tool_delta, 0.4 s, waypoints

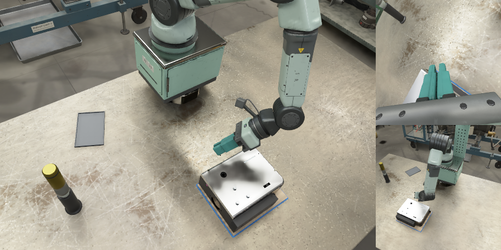R 148 704 449, -72 68 -11, 22 38 90, 6. Camera 829, 6 80 60, 100 -8 0

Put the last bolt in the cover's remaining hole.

R447527432539527444494
